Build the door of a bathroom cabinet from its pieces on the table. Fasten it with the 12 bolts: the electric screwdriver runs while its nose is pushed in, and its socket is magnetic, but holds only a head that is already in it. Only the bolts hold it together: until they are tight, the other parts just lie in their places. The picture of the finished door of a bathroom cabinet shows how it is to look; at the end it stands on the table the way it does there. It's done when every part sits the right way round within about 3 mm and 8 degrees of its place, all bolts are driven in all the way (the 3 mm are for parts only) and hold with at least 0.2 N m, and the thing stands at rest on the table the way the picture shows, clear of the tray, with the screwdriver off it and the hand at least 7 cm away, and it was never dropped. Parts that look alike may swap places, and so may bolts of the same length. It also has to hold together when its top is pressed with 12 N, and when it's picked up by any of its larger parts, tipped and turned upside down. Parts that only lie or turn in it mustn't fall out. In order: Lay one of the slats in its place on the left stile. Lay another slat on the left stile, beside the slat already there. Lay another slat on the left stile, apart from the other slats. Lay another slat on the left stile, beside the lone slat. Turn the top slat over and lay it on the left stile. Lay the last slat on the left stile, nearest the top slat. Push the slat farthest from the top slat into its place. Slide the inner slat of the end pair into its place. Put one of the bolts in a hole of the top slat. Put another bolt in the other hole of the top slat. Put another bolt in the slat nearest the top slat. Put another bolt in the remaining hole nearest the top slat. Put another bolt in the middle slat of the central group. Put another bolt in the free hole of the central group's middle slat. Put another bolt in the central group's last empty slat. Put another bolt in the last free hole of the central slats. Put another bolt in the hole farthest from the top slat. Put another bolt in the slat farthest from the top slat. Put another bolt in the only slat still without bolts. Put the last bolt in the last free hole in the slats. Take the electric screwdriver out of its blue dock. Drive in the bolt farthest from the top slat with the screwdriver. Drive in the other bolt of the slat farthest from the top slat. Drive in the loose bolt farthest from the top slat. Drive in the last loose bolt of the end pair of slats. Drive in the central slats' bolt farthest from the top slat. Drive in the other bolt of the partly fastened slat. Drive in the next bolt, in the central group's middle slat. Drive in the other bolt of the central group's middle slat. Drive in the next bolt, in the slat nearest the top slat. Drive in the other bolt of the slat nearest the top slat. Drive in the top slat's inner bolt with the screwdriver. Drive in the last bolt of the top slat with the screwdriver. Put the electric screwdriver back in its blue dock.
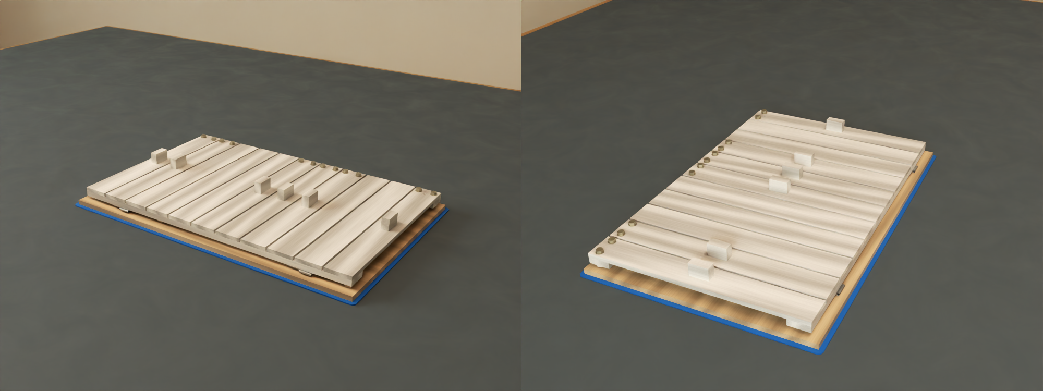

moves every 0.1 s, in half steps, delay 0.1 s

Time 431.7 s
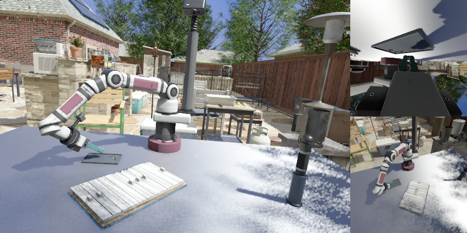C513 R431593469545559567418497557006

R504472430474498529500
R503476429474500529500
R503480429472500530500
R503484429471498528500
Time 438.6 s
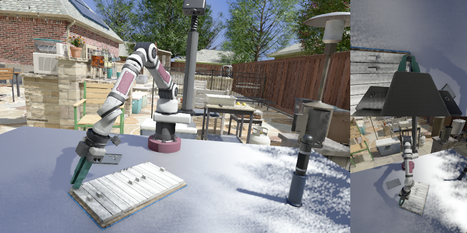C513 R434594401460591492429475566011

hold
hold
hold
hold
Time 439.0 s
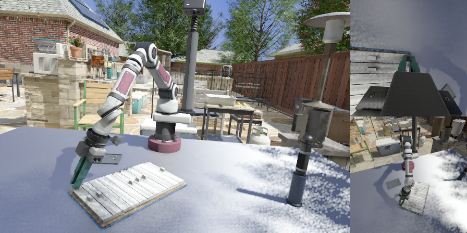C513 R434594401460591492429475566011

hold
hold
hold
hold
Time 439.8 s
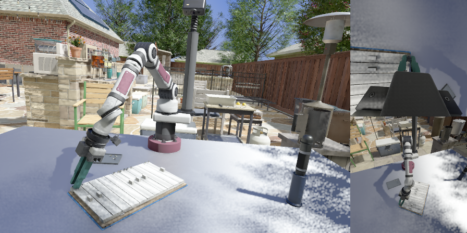C513 R434594401460591492429475566011

hold
hold
hold
hold
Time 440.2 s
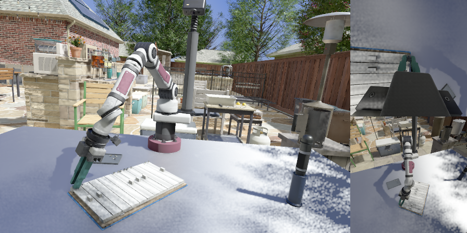C513 R434594401460591492429475566011

hold
hold
hold
hold
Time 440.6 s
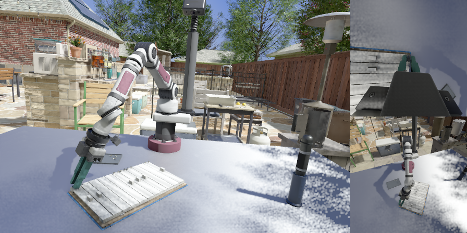C513 R434594401460591492429475566011

hold
hold
hold
hold
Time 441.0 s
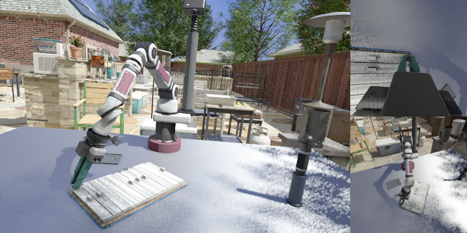C513 R434594401460591492429475566011

hold
hold
hold
hold
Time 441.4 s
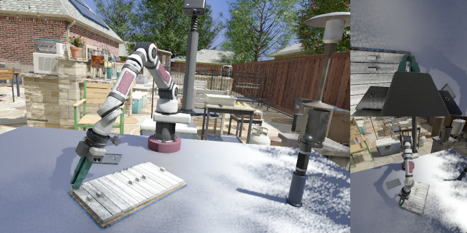C513 R434594401460591492429475566011

hold
hold
hold
hold
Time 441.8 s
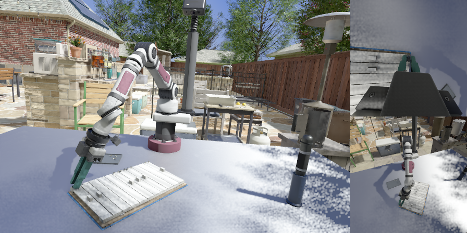C513 R434594401460591492429475566011

R500498500
R500494500
R501486502
R500480504503498501500
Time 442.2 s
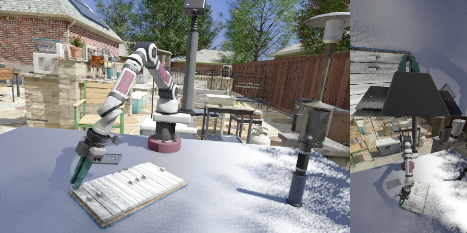C513 R434594401460591492429475565011

R502476510508492503500
R505476520514486502500
R507478530520480504500
R508480536524476505500
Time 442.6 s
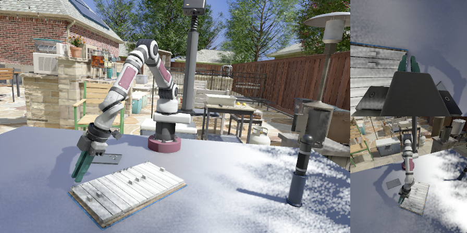C513 R434589403459591494426471560011

R508482538527474506500
R507486541528472505500
R508488542529472507500
R508488542529472507500
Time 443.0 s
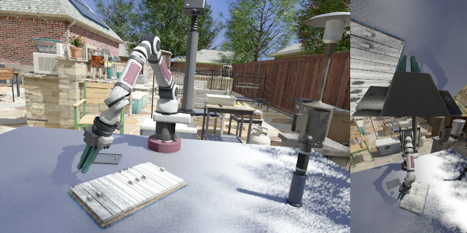C513 R436586410456590502418459540011

R508490542528472505500
R507490541528472505500
R507492541528474505500
R506492541527474507500
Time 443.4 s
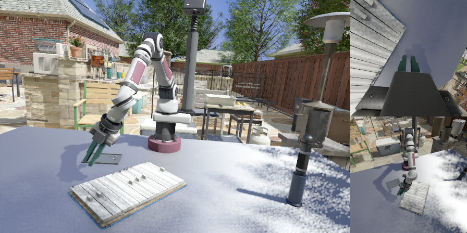C513 R437584419451587510414450513011

R506494541527472507500
R507496541528472505500
R507496541528472505500
R507496539528472505500
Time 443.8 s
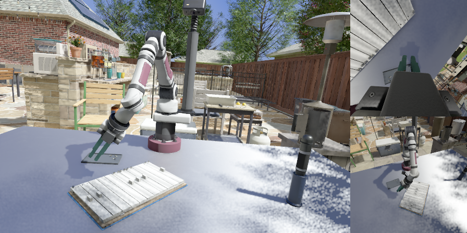C513 R439582427445582516417447486011

R507498539529472507500
R507502541529472507500
R507504541527474506500
R509504540527474506500
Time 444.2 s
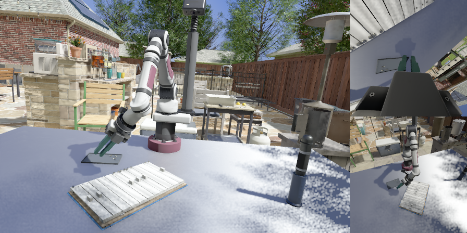C513 R440582435438576519425448459011

R508504538528472505500
R508506538528472505500
R508508538528472505500
R507508539527472506500
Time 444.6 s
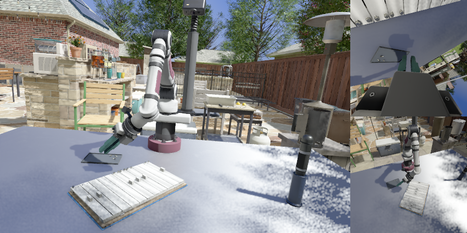C513 R442583443431570520437456436011

R506510537527472506500
R506512537527474506500
R508512538529472507500
R508514538528472505500
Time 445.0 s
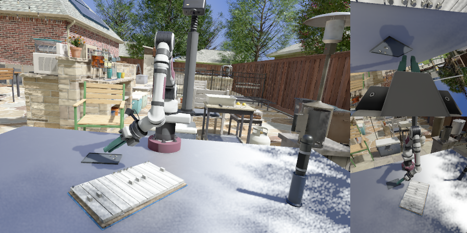C513 R444585451424563518453468418011

R508516536528472505500
R508518536527474506500
R508520536527474506500
R507522534526476504500
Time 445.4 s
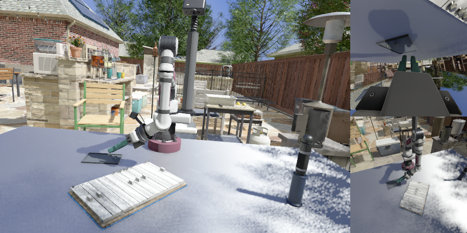C513 R445589459419556514473484405011

R506524528521478504500
R505522522516484502500
R504518514510490502500
R501512506504496500500
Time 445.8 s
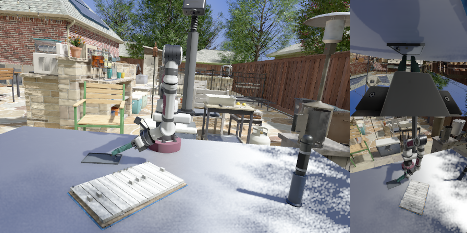C513 R446593465415552509488498401011

R501506502
hold
hold
hold
hold
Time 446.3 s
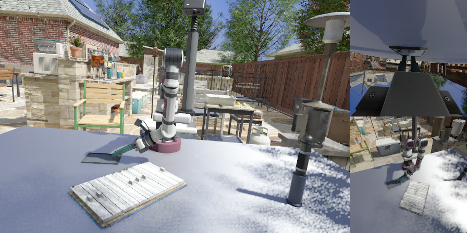C513 R447595466415552509490500401011

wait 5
R500502500
R500504500
R500506500
R498510501
R498512501
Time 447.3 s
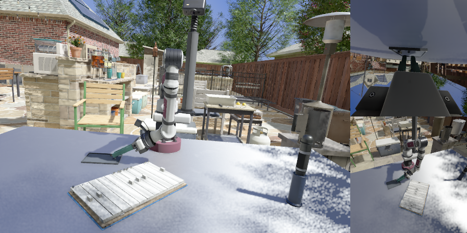C513 R447596466415552509490500401011

R500514500
R500514500
R500512500
hold
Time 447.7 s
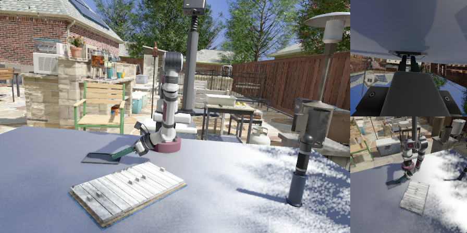C513 R447598466415551509490500401011

R500504500
hold
hold
R500504500502500499500
hold
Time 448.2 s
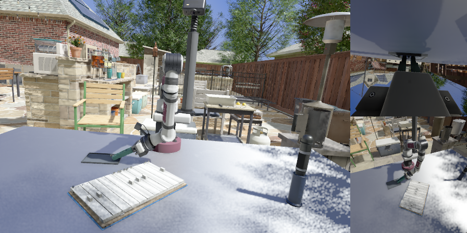C513 R446599466414551509490500401011

hold
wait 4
R500502500499498498489
hold
hold
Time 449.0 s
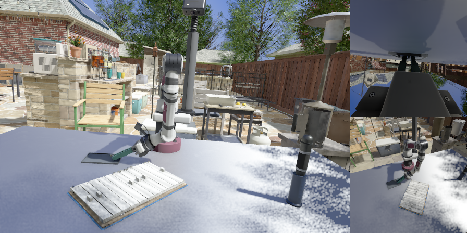C513 R447599466414551508490500400007

hold
hold
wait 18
R500498500
R500494500
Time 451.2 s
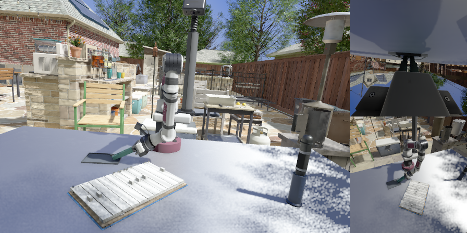C513 R447599466414551508490500400006

R499488498499502498500
R499482494498504496500
R498476486493508494500
R495472478489512490500
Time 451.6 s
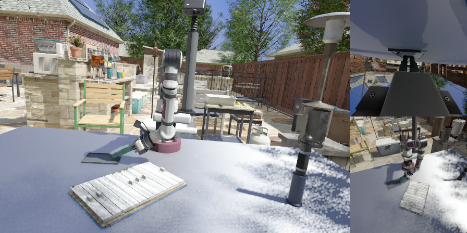C513 R446596465416553509489499401006

R492474468484518483500
R492476462480522480500
R492478458478524479500
R491480456476524480500
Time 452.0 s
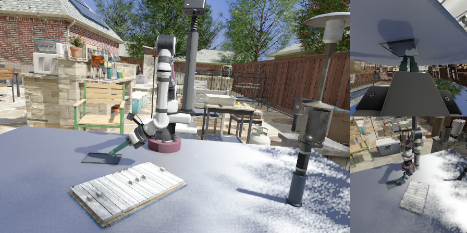C513 R445591458425564513475490404006

R491482456475522478500
R491484456477522478500
R491486456477524478500
R492488453477524478500
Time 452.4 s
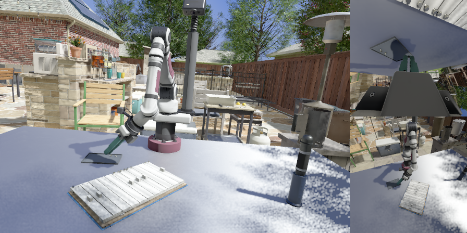C513 R443587449438577513456480412006

R492490453477522478500
R494492452477522478500
R495494454475524478500
R493494455475524478500
